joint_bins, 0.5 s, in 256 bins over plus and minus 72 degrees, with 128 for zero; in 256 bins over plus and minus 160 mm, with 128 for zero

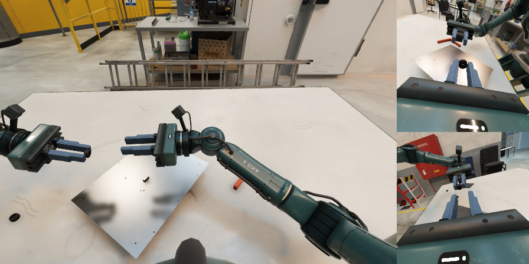R joints 41 11 -51 88 -73 41 -63, 447 161 183, -1 100 -2, 100 1 0, 26. L joints 90 72 -112 86 -7 74 -110, 432 271 174, -3 -97 -24, -100 3 -1, 20. Torso joints 330. Base. Camera 114 -3 507, 76 -3 -65, -3 -100 0

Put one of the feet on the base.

127 125 129 126 129 128 125 59 118 117 129 129 153 123 114 20 128 128 128 128
